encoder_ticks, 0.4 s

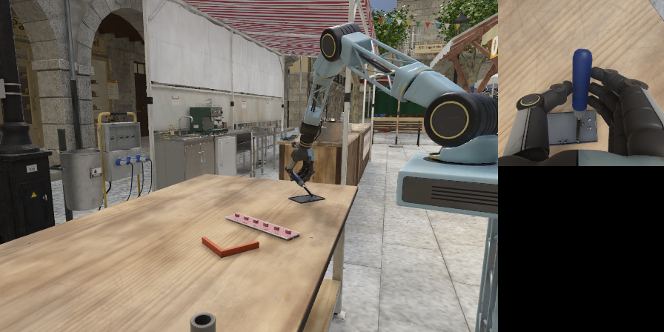R joints 26 54 -19 87 42 23 54, 734 -536 845, 31 -23 -92, -58 -81 0, 25, tips 0 -26 175, 30 23 178, 0 23 178, -30 23 177. Torso joints 513. Base. Camera 82 1012 1177, 51 -84 -16, -86 -52 0
2347,2664,1831,3037,2526,2305,2664,25,0,-26,175,30,23,178,0,23,178,-30,23,177,513,0,0,2048

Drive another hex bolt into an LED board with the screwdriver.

2347,2664,1830,3037,2525,2306,2664,10,0,-2,166,30,10,173,0,10,173,-30,10,173,513,0,0,2048
